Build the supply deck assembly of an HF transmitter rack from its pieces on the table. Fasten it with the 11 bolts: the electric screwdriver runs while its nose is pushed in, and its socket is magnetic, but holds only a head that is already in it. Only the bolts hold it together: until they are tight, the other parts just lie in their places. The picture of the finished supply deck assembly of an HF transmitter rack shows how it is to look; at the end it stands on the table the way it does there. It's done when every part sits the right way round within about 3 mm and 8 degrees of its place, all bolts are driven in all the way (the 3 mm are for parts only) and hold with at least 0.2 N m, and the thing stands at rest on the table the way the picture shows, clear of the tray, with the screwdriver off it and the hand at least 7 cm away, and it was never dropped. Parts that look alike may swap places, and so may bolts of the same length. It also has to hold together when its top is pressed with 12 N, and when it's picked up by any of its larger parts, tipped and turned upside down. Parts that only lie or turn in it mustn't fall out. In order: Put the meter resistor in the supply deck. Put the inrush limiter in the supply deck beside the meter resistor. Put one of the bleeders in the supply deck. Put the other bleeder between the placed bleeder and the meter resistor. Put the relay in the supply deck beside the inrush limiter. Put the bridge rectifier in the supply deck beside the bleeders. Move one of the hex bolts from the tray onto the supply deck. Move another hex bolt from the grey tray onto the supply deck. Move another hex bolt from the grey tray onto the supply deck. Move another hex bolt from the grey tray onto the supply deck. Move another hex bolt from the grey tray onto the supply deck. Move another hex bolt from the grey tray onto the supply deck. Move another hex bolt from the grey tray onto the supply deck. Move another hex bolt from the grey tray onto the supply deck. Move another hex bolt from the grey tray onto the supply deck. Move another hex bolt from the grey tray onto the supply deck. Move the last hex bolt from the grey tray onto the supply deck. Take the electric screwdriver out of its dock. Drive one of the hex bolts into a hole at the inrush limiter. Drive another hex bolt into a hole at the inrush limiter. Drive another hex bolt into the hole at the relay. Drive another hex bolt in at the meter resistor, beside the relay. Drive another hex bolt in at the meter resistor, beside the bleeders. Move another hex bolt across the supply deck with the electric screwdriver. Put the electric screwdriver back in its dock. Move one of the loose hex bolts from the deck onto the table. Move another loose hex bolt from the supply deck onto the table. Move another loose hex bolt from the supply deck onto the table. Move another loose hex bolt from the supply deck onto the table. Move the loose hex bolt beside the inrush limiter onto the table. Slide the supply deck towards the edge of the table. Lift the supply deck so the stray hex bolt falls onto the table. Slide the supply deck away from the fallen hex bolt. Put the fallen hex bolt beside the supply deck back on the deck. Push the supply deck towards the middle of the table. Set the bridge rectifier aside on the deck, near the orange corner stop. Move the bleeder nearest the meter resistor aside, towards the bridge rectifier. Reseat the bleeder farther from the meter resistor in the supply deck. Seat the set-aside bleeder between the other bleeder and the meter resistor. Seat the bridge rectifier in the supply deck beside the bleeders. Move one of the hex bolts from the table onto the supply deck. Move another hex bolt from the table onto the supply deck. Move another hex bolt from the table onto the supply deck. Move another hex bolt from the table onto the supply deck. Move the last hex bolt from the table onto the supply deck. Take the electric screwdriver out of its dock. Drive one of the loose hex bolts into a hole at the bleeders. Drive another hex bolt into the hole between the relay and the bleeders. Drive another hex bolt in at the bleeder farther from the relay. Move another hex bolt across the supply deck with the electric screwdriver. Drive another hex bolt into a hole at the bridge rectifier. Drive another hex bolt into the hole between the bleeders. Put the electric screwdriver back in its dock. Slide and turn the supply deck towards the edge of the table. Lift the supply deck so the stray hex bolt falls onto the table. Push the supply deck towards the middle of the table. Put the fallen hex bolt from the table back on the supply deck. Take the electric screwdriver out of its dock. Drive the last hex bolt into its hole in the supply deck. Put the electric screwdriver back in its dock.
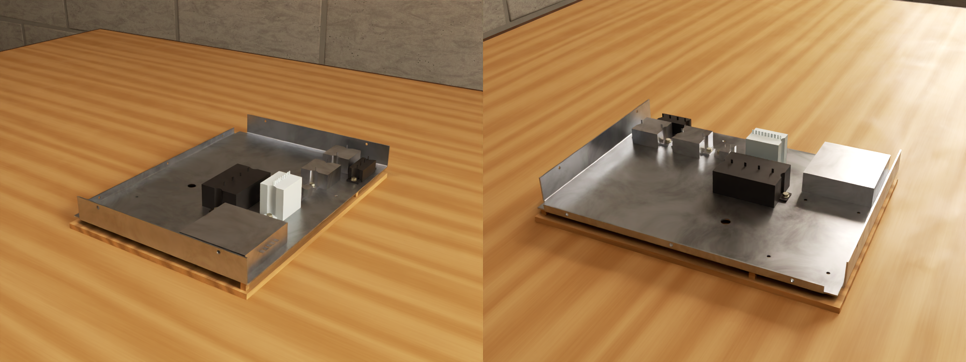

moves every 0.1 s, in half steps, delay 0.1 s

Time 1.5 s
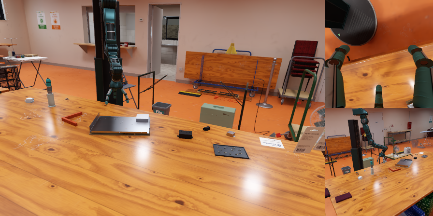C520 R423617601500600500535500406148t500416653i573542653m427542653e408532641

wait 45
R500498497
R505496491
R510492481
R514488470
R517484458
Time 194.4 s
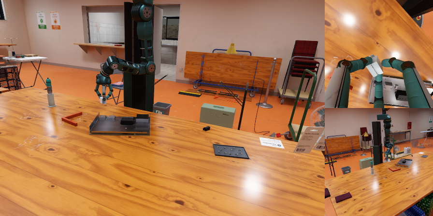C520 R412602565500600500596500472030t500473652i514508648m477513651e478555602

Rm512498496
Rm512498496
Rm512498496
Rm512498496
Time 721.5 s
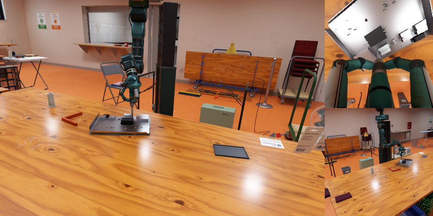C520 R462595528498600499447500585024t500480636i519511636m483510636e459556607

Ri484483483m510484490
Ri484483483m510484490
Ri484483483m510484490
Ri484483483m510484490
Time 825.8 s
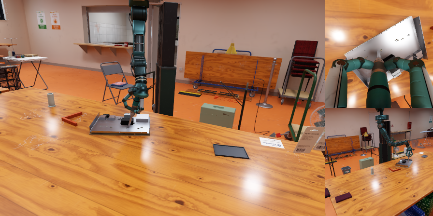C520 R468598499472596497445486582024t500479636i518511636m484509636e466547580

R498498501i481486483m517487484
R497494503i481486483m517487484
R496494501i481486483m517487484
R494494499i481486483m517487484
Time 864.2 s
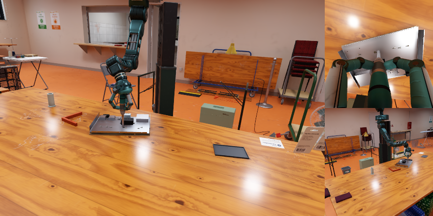C520 R454595498498600498425500566024t500479636i518511636m484509636e453544575

R513500503501500507500i484484485m513486486
R513500500501500507500i484484486m513486487
R513498500499500508500i484484486m513486487
R514498501498500510500i484484485m513486486
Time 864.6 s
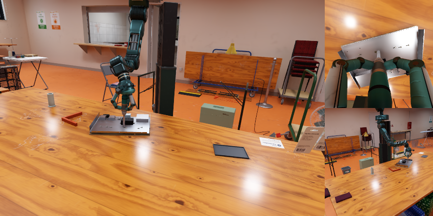C520 R456596498493600498425496566024t500479636i518511636m484509636e455544576

R515498503498498510500i484484485m513486486
R515498503499500511500i484484485m513486486
R514498501499500511500i484484485m513486486
R514500501500500510500i484484485m513486486
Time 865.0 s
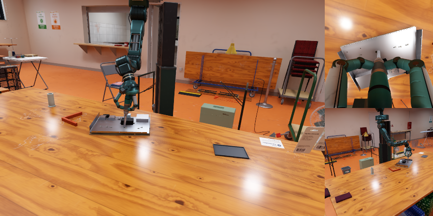C520 R459596499485599497426491566024t500479636i518511636m484509636e458545577

R514502501500500510500i484484485m513486486
R516502500499500511500i484484485m513486486
R511500501498500510500i484484485m513486486
R510500502499500508500i484484485m513486486
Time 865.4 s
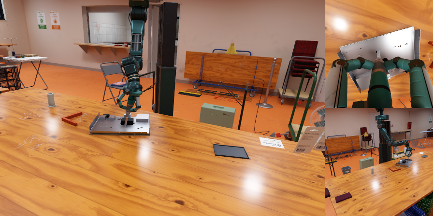C520 R462596498477597497426485566024t500479636i518511636m484509636e461545577

R508500501501500507500i484484485m513486486
R508500501499500506500i484483485m513486486
R506500501i484483485m513486486
Ri484483485m513486486
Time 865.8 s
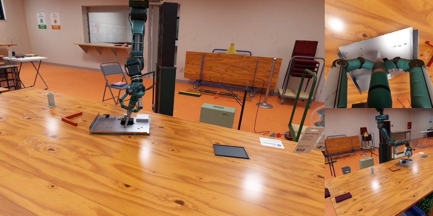C520 R464597499473596497427482566024t500479636i518511636m484509636e463545577

R501498502i484483485m513486486
R501496502i484483485m513486486
Ri484483485m513486487
R503496500i484483485m513486487
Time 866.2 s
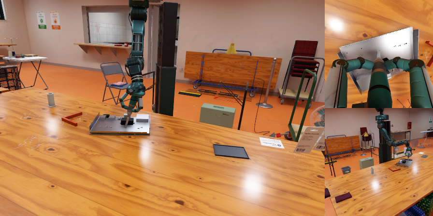C520 R464596499473596497427482566024t500479636i518511636m484509636e463545578

R506496501501500502500i484483485m513486486
R508496501i485483485m513486486
R511498501i485483485m513486487
R510498500i484483485m513486487
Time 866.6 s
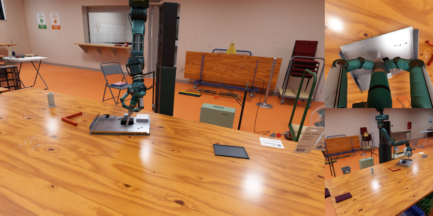C520 R465596499472596497427481566024t500479636i518511636m484509636e463545577

R508500501i484483485m513486487
R508502501i485483485m513486486
R506504501i485483485m513486486
R504504499i485483485m513486487
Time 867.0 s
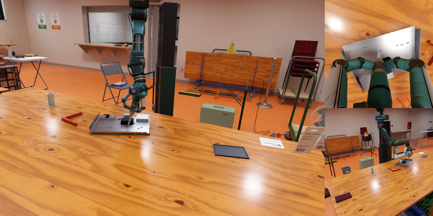C520 R467597499472596497427481566024t500479636i518511636m484509636e464545577

R503504500i485483485m513486487
Ri485483485m513486487
R501500502i485483485m513486487
Ri485483485m513486487
Ri485483485m513486487
Ri485483485m513486487
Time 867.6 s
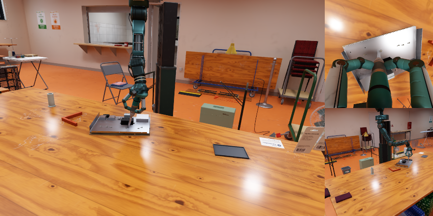C520 R468598499472596497427481566024t500479636i518511636m484509636e464545577

Ri485483485m513486487
Ri485483485m513486487
Ri485483485m513486487
Ri485483485m513486487
Ri485483485m513486487
Ri485483485m513486487
R498496501i485483485m513486487
R497494500i485483485m513486487
R496494501i485483485m513486487
R494494499i485483485m513486487
R494498499i485483485m513486487
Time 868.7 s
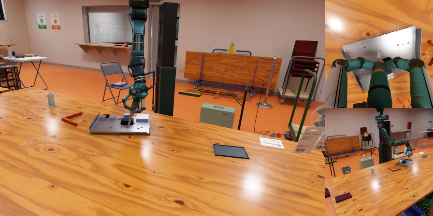C520 R467597499472596497427481566024t500479636i518511636m484509636e464545577

R494498499i485483485m513486487
R494500502i485483485m513486487
R494500502i485483485m513486487
R496500501i485483485m513486487
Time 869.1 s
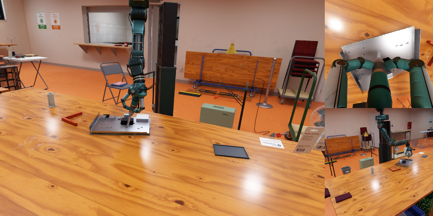C520 R466597499472596497427481566024t500479636i518511636m484509636e464545577

R494498499i485483485m513486487
R494498499i485483485m513486487
R496498501i485483485m513486487
R496498501i485483485m513486487
